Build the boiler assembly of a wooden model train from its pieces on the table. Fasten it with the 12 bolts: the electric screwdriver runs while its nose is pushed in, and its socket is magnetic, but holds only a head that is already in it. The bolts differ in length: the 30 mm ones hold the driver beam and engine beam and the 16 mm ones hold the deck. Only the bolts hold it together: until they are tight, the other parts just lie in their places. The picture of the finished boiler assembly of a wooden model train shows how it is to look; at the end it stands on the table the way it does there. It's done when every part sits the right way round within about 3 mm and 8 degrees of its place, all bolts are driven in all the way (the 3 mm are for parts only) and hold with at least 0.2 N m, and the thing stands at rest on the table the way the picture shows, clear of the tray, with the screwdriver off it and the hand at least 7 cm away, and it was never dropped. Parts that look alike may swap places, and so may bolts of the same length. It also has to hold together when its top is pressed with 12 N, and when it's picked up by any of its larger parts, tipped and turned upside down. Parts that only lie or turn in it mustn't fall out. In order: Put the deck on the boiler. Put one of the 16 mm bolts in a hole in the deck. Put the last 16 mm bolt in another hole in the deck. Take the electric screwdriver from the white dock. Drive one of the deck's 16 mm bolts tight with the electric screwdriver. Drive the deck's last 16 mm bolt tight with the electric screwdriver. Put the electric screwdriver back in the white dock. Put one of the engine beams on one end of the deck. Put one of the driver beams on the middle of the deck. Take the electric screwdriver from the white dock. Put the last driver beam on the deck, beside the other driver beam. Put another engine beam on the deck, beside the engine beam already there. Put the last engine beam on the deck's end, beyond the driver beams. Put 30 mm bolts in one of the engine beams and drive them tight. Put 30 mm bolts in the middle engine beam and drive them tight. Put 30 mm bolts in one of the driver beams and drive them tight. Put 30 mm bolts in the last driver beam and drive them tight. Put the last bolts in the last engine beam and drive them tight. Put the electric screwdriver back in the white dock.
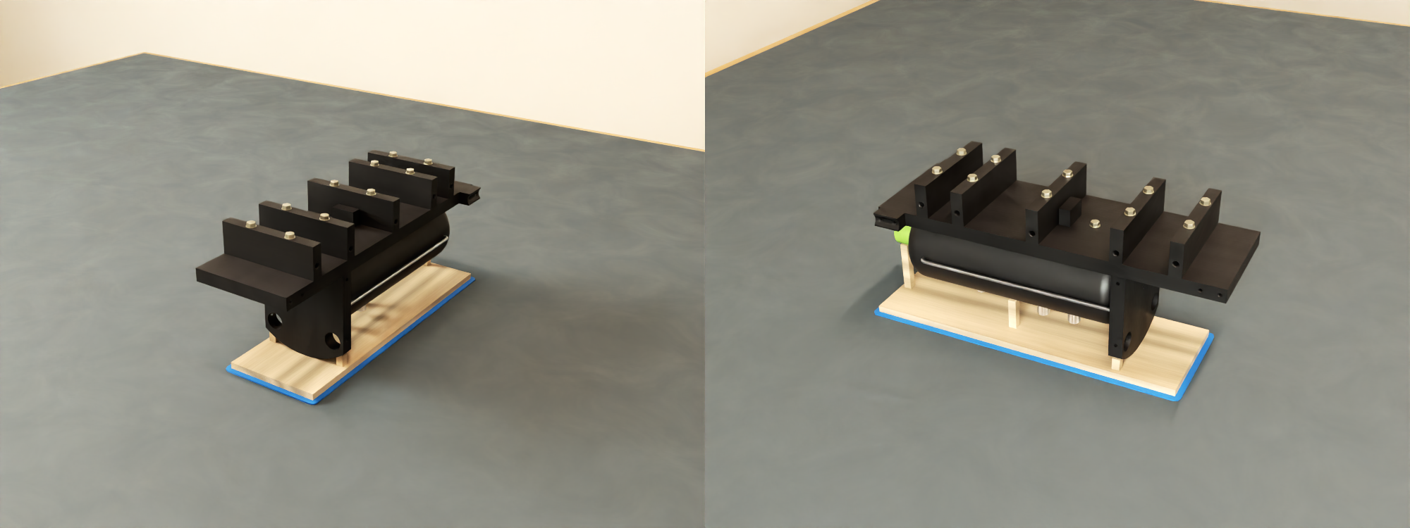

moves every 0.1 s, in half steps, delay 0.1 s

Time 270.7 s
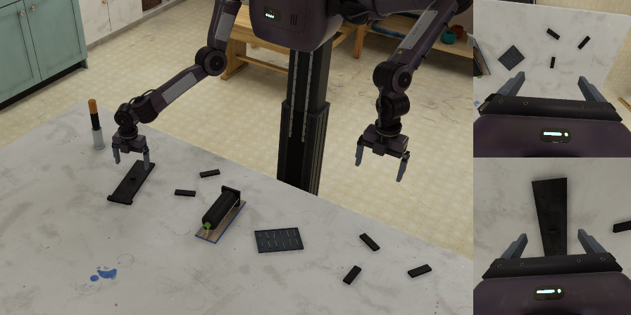C538 R405822644500600500596500472104e477732681 L598749548500600500584500445110e638638599

R499500502
hold
hold
hold
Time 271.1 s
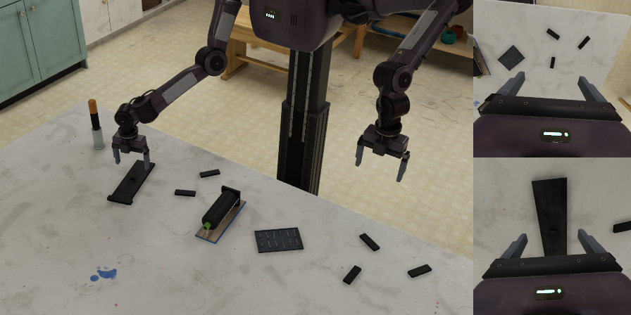C538 R405822644500600500596500472104e477732681 L598749548500600500584500445110e638638598

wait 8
R499504502
R501520503
R501536503
R501544503
